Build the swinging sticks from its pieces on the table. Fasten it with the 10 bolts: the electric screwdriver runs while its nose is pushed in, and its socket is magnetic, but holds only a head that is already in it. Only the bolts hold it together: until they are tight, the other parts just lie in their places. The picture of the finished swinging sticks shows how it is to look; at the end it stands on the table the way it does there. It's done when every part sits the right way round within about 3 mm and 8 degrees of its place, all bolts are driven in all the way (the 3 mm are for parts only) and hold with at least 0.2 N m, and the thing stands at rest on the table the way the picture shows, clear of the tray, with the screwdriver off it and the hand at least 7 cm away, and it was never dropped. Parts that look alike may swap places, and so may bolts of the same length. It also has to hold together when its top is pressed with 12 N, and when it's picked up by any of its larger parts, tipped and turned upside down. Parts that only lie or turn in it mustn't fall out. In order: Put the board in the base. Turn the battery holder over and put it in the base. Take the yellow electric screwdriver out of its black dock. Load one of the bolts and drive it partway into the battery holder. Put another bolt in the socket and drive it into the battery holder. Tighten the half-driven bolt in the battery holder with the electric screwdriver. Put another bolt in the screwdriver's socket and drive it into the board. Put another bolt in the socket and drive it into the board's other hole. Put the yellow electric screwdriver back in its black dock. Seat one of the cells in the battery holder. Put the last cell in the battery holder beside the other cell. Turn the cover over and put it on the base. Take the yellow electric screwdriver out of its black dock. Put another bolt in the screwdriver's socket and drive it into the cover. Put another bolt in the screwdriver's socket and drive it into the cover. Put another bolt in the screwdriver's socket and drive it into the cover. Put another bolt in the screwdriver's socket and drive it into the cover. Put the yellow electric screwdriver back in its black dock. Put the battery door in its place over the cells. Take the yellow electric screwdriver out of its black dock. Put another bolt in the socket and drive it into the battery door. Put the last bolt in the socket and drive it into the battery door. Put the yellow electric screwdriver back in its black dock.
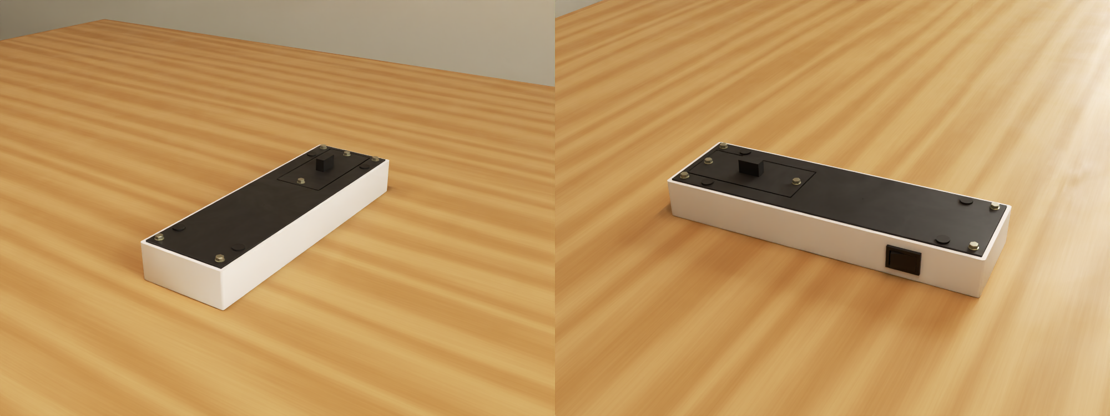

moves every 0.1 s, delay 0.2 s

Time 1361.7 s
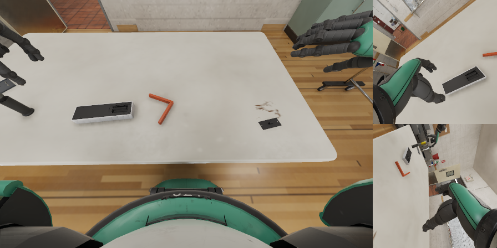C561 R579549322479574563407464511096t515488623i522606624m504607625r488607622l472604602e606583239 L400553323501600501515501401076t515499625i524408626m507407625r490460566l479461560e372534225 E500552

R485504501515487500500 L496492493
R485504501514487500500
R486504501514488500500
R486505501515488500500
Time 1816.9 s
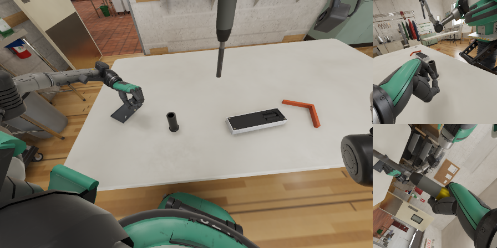C555 R503505327444517581418507443000t535564603i520536570m506535569r491532563l478532559e582556265 L438598337527579446409539511000t518461606i519448608m507456570r490459563l479460557e392537295 E520546

Re502494500 L529485491485490496500
Rt498505497 L528486491484490495500
L527486491484490495500t501499499
R501498499500499500500m500510488 L528486490484490496500
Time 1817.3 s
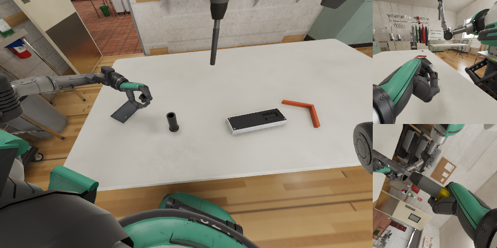C555 R500497327443515581418503442000t535564602i520536570m505535569r491532563l478532559e582551267 L452591333541562433411544487000t518461606i519448608m507456570r490459563l479460557e390537294 E520546

Rt498506497 L529486490484490496500
R500499499 L529487490484490496500
Rr499512491 L529488490484490495500
Ri502508485 L529488490485490495500
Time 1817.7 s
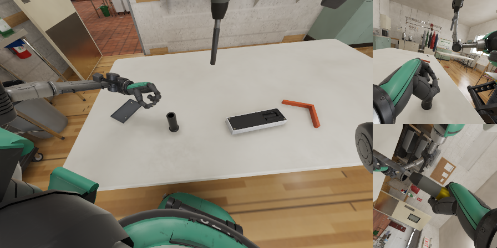C555 R500496327443515581419503442000t535564602i520536570m505535569r491532563l478532559e582551267 L464585329553544427417544466000t518461606i519448608m507456570r490459563l479460557e388538291 E520546

Rt497506496 L529489489485490496500
L529489489484490496500
Rt499503498m501510488 L529489489484490496500
Rt500501499 L528488489484490496500
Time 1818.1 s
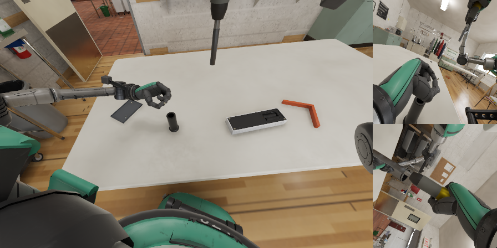C555 R500496327443515581419503442000t535564603i520536570m505535569r491532563l478532559e582551267 L476579325565524428425539446000t518461606i519448608m507456570r490459563l479460557e386538289 E520546

L528488488484490496500e498498497
Rl499507491 L529488488484490496500
L529488488485490496500
L529489488485490496500
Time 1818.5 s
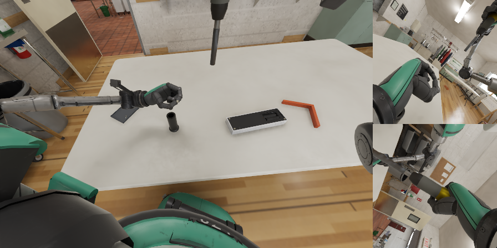C555 R500497327443515581419503442000t536563603i520536570m506535569r491532563l478532559e582551267 L488574321575505434436528429000t518461606i519448608m507456570r490459563l479460557e385539287 E520546

L529489489484490496500
Rl500507490 L529490489485491496500
Rm500510489 L526492490486492496500
L521494491489493497500
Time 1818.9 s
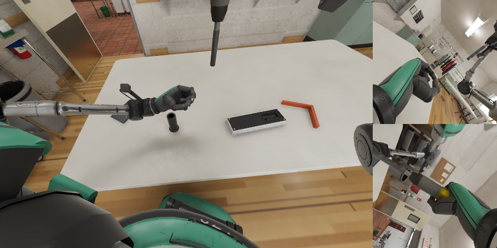C555 R503496330442515580419503441000t536563603i520536570m506535569r491532563l477532559e585550270 L503568320583487446448514416000t518461606i519448608m507456570r490459563l479460557e388539289 E520546

L515496493492495498500
L509497496495497499500
hold
Rl501507490 L501499499499499500500
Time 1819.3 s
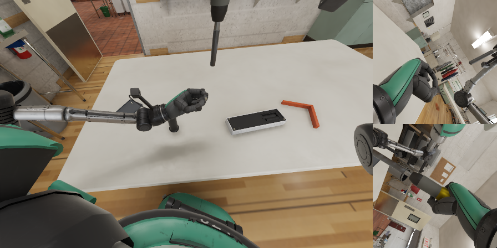C555 R503496330442515580419503441000t536563603i520536570m506536569r491532563l477532559e585550270 L512565317587475457457502410000t518461606i519448608m507456570r490459563l479460557e390542291 E520546

hold
hold
Lt499499499
Rm499510488
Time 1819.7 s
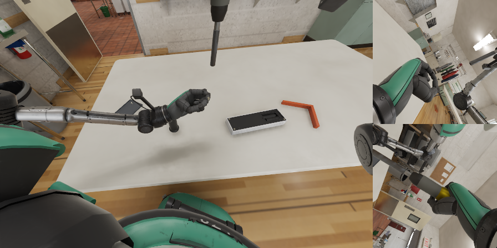C555 R503496330442515580419503441000t536563603i520536570m506536569r491532563l478532559e585550270 L513565316588474460458500409000t518461606i519448608m507456570r490459563l479460557e390543291 E520546

Rl500507490
hold
hold
hold
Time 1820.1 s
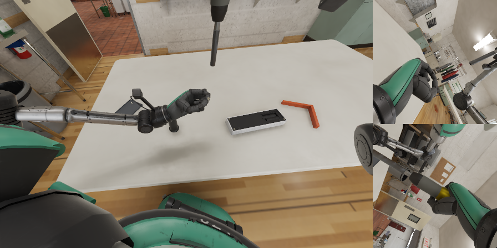C555 R503496330442515580419503441000t536563603i520536570m505536569r491532563l478532559e585550270 L513565316588474460458500409000t518461606i519448608m507456570r490459563l479460557e390543291 E520546

Rm500510488
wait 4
Rm501510488 Lt501498500
Ri501508485
Rr500512491
Lt500499499
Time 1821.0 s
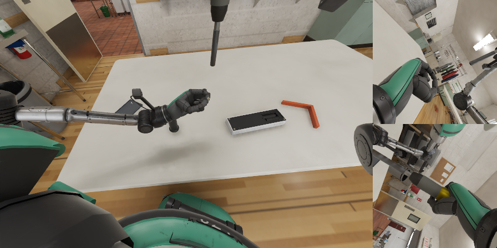C555 R503496330442515580419503441000t536563603i520536570m506536569r491532563l478532559e585550270 L513565316588474460458500409000t518461606i519448608m507456570r490459563l479460557e390543291 E520546

hold
Rt498503499
hold
Rt498504498r499511491
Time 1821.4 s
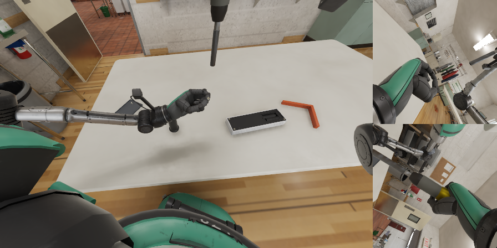C555 R503496330442515580419503441000t536563603i520536570m506536569r491532563l478532559e585550270 L513565316588474460458500409000t518461606i519448608m507456570r490459563l479460557e390543291 E520546

Rt498503498
Rt499502499
Rm500509487r498511491l499506490
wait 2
Rt499503498
Rt498504498
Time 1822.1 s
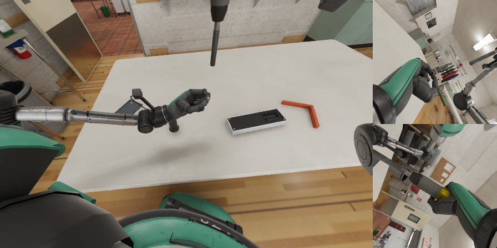C555 R503496330442515580419503441000t535563603i520536570m506535569r491532563l477532559e585550270 L513565316588474460458500409000t518461606i519448608m507456570r490459563l479460557e390543291 E520546

Rl501507489
Rt498505497r499512492
hold
Rm499510488
Rt498505497
hold
R499503499499499500500i502508486m500510488 L500500500501500499500
R498508498500497500500t498506497l500507490 L500499500501500497500
R497519497500493500500 L501500500500500493500
R496528497499489499500t499503499e499517496 L501500499500500490500
R495536497499486499500t499501499e503517494 L502501499501500489500e512509512
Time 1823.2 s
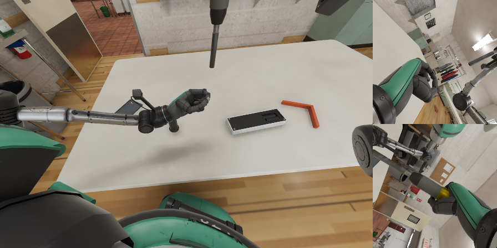C555 R502498329440514579420503440000t535564602i520536570m505535569r491532563l478532559e585551270 L513565317587473459458502409000t518461606i519448608m507456570r490459563l479460557e391543292 E520546

R495538497499485499500 L502500500501500489500
R496533497499488500500 L501499500501500491500
R496527497499491500500e496514494 L500499499500500493500
R497517497 L500499499
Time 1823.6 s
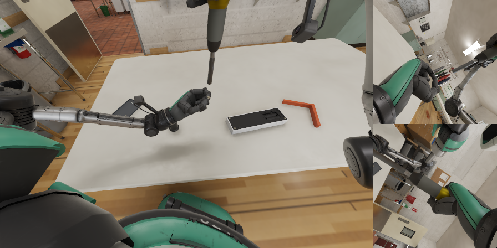C555 R497511325428514568431503427000t535563603i520536570m505535569r491532563l478532559e582559264 L511564313582461458458508410000t518461606i519448608m507456570r490459563l479460557e392547293 E520546

R499509498m501510488
R500503499
R500501500
hold
